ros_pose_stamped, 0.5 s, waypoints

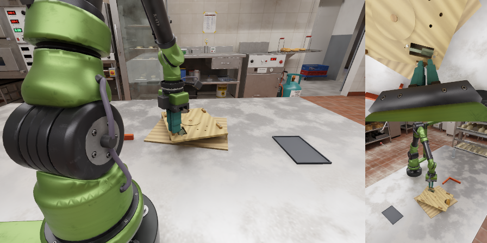R 320 -108 60, 0 0 -100, -80 -61 1, 11. Camera -174 -122 314, 90 -2 -43, -3 -100 -1
pose: {position: {x: 0.3198, y: -0.1080, z: 0.0598}, orientation: {x: 0.896, y: -0.444, z: -0.002, w: 0.003}}
gripper: {position: 0.0110}

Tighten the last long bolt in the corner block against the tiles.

pose: {position: {x: 0.3201, y: -0.1077, z: 0.0595}, orientation: {x: 0.896, y: -0.444, z: -0.001, w: 0.002}}
gripper: {position: 0.0202}
